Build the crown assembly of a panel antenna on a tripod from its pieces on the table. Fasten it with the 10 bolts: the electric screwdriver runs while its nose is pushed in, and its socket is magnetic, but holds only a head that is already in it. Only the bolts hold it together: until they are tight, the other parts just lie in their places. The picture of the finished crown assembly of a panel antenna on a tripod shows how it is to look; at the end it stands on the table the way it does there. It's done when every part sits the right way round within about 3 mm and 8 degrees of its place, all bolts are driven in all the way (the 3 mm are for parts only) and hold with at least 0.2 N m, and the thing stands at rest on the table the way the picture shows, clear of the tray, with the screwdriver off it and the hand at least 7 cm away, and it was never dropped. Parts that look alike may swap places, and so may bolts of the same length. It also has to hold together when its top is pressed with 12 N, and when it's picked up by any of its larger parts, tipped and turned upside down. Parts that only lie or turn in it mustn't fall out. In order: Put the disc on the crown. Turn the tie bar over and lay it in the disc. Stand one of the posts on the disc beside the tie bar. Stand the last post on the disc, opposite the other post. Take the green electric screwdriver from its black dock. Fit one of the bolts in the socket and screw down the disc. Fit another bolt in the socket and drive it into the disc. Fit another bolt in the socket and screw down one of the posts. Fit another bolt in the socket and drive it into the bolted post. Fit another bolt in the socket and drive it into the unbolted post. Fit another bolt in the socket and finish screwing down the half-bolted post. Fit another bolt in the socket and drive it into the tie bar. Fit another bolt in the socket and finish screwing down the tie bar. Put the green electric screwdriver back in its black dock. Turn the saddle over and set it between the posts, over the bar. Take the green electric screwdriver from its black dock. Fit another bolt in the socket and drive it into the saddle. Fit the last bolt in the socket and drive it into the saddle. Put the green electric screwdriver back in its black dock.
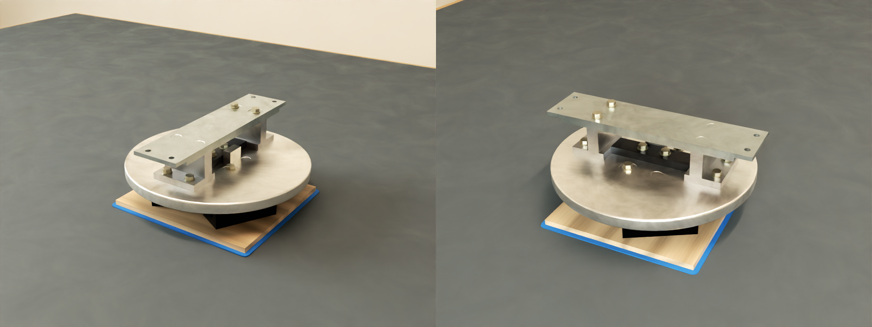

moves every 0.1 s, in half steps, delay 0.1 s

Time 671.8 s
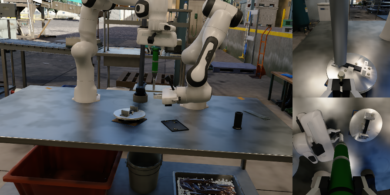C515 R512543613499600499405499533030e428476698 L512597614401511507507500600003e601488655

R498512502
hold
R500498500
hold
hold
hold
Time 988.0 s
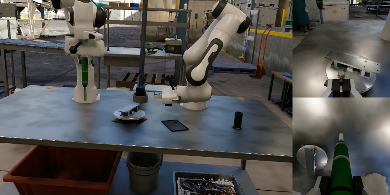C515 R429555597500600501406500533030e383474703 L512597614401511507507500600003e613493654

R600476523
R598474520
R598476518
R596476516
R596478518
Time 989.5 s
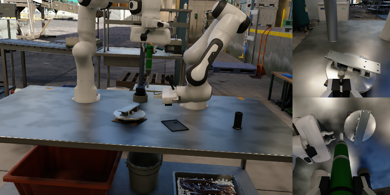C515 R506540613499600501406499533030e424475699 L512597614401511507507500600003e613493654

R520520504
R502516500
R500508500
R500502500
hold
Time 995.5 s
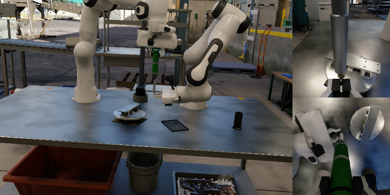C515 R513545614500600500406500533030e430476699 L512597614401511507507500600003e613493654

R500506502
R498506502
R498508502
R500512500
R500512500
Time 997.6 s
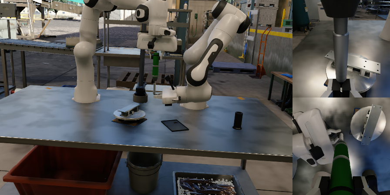C515 R513548614500600500406500533030e431477699 L512597614401511507507500600002e613493654

hold
hold
hold
hold
hold
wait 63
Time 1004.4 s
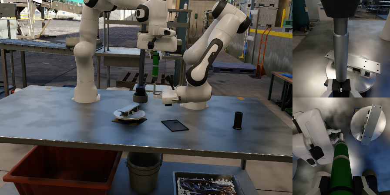C515 R513548614500600500406500533030e431477699 L512597614401511507507500600002e613493654

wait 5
L500498500500500500515
L500498500500500500509
hold
hold
hold
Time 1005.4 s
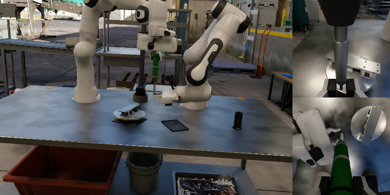C515 R513549614500600500406500533030e431477699 L512596614401511507507500600012e613493654

L500502500500500500497
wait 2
R496496500 L502500500
R486496501 L508500497
R470496507 L518500496
R451502518 L532500497496500500500
R441510535 L544498496486502499500
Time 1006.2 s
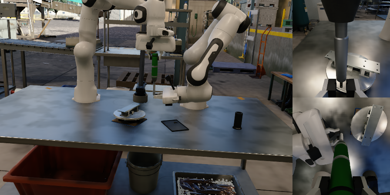C515 R510549615502600500406502533030e427475700 L513596614401511507508500600009e613492655

R436516550 L540500499465504495500
R431520558 L534504499445508489500
R433526564 L524508502435512486500e486478525
R439530561 L518512500429516486505
R448532553 L512514501427518486500
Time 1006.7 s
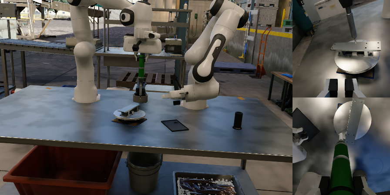C515 R493554627500600500406500533030e403471701 L523597614402520507514535592009e612487662

R455532540e444506501 L508512503429520486500
R474528524 L508512503430522484500
R489522507 L508510503430524484500
R498512500 L508510503431528486500
R500504498502500500500 L510512503433530486503
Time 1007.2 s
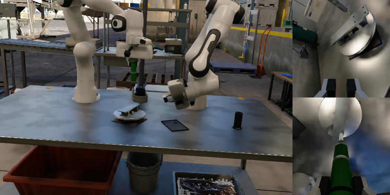C515 R484562636500600500406500533030e391472702 L526600615407537506536581546014e606482666

L510512503432532484500
L508512503434534484500
L510514503436538483496e483490512
R498500500 L510514503437540485500
L510514501439542485500
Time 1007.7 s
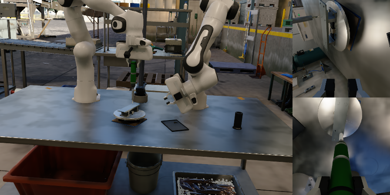C515 R484563636500600501406500533030e392472702 L529604615416554506551583478017e599479670

R500498500 L510514503440542483500
L508514503442546483500
L508512503442548483500
L510510503444550485500
L512512505448550484504
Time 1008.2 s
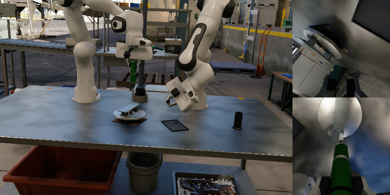C515 R484563636500600501406500533030e392472702 L531607616427568505538546420013e595477672

L510512503450552482500
L508510503450556482500
L510510503452558482500
L510512505454558484500
L510512503458560484500
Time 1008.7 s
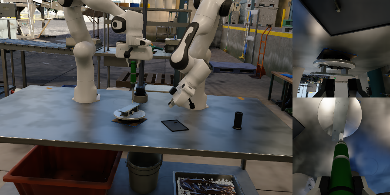C515 R484563636500600501406500533030e392472702 L534610617440580503493499400017e591476673

L510512501460562481500
L512512501462562481503
L512512503462564481500
L512512503466564481500
L510510503468566483496
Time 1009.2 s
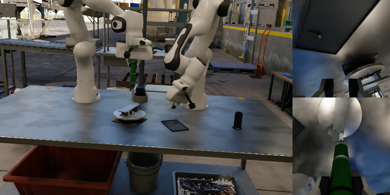C515 R484563636500600501406500533030e392472702 L537613617456590502437471428020e589476672

L510510503470568482500
L510512503472568480500
L510512503476568480500
L512510503478568480500
L512510503480570482500
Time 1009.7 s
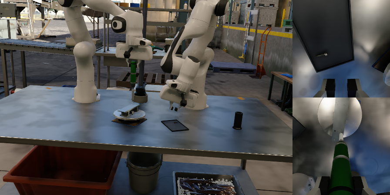C515 R484563636500600501406500533030e392472702 L540616618473596500404473489016e585476672

L510510503484572481500
L510512503486572479500
L510514503488570479504
L510520503492564483500
L508526501495554486500
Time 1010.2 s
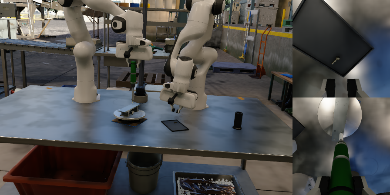C515 R484563636500600501406500533030e392472702 L543619619491600498416493554016e579476672

L504532502497534490497
L500532502500514496500
L500520500
L500508500500500500500
hold
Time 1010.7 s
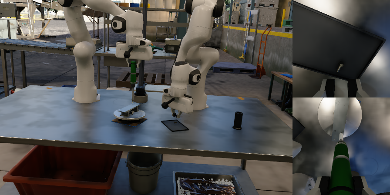C515 R484563636500600501406500533030e392472702 L544626619498600498434500575017e578480664

hold
hold
hold
hold
hold
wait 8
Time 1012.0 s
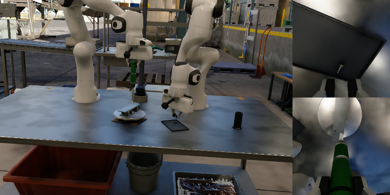C515 R484563636500600501406500533030e392472702 L544626619498600498434500575017e578480664

hold
hold
hold
hold
hold
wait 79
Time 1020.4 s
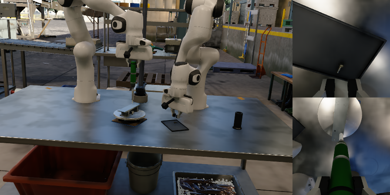C515 R484563636500600501406500533030e392472702 L544626619498600498434500575017e578480664

hold
hold
hold
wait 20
R500502498 L502502502500508500500
R500508498 L502506502500518500500
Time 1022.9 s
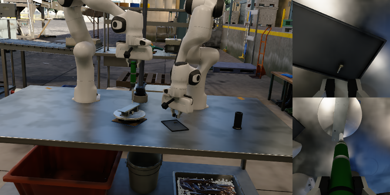C515 R484563636500600501406500533030e392472702 L544626619498600498434500575017e578480664

R500510500 L502508500500532500500
R500508500 L502508500500544500500
R500506500 L502512500500554500500
R500504500 L502514500500560500500e532516471
R500502500 L500514498500556500500e542518470
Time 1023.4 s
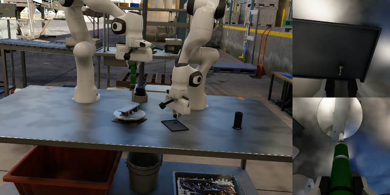C515 R484566636500600501406500533030e393472701 L544628619497600498462500593017e580482660

R498502500 L500510498500548500500e542516476
R498502500 L500508500502536502500
R500502498 L500504498500524502500e531510487
L500504498500512500500
L502506500e517508490
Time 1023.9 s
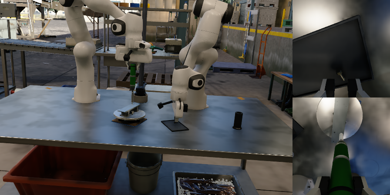C515 R484567636500600501406500533030e394472701 L544631619497600500502500600017e589485655

hold
L500504500
L498502500
L498504500
L500504500
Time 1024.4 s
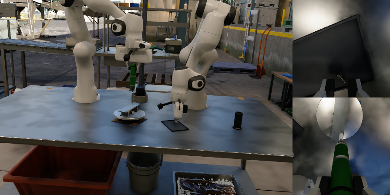C515 R484567636500600501406500533030e394472701 L544632619497600500503500600017e591487653

L500504500
hold
L498502502
L500502502
L500504500
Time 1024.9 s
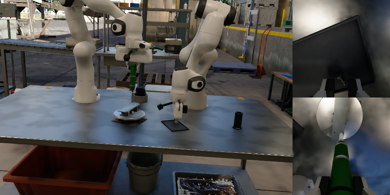C515 R484567636500600501406500533030e394472701 L544633619497600500503500600017e591487653

hold
L500504500
hold
L500502500
hold
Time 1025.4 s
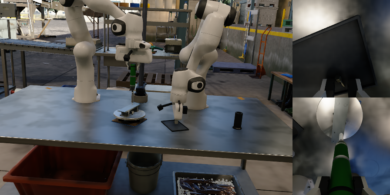C515 R484567636500600501406500533030e394472701 L544634619497600500503500600017e591488652

L500502500
hold
L500502498500500500483
hold
hold
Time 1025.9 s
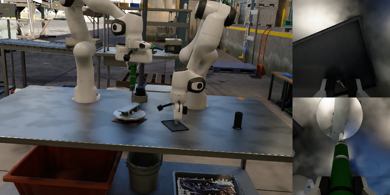C515 R484567636500600501406500533030e394472701 L544634619497600500503500600011e591488651

hold
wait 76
R500500500 L500492500
R500502500 L498482500
R500506500498500500500 L494486499
R500508500 L492500501
